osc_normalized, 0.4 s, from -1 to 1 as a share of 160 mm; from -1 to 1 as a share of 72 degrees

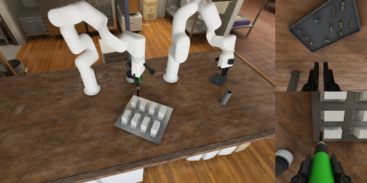R 258 -3 982, 0 0 -100, 79 -61 0, 34. L 205 705 866, 32 4 -95, -5 100 3, 8. Camera 989 -171 1624, -68 16 -71, 22 98 0

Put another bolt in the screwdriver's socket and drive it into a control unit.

[0.000, 0.000, 0.000, 0.000, 0.000, 0.000, 1.00, -0.147, 0.147, -0.155, -0.020, -0.007, 0.239, 0.80]
